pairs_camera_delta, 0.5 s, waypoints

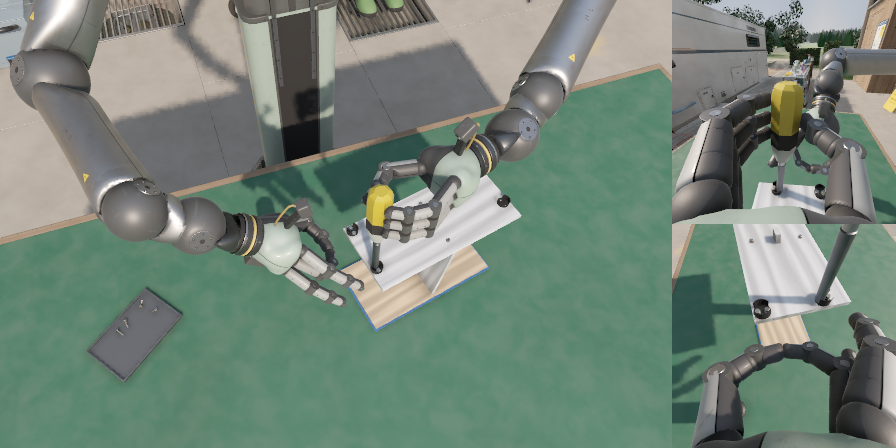R -5 45 766, 77 18 61, 27 77 -57, 0, tips 0 -8 128, 23 77 145, 0 4 130, -23 78 145. L 64 -19 621, -83 47 -31, -56 -67 48, 27, tips 0 24 145, 23 -20 146, 0 -20 146, -23 -20 147. Base. Camera 1634, 2 -49 -87

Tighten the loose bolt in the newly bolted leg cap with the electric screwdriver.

R: position x=-1 y=+0 z=+0 rotation rx=+0.4 ry=+0.6 rz=+0.0 thumb thumb_x=+0 thumb_y=+4 thumb_z=-2 index index_x=+0 index_y=+0 index_z=+1 middle middle_x=+0 middle_y=-7 middle_z=-4 ring ring_x=+0 ring_y=+1 ring_z=+0 | L: position x=-24 y=-32 z=+29 rotation rx=-17.0 ry=+8.5 rz=-4.9 grip=-15 thumb thumb_x=+0 thumb_y=-25 thumb_z=-10 index index_x=+0 index_y=+13 index_z=-4 middle middle_x=+0 middle_y=+13 middle_z=-4 ring ring_x=+0 ring_y=+14 ring_z=-5 | base forward=+0 left=+0 turn_left=+0.0
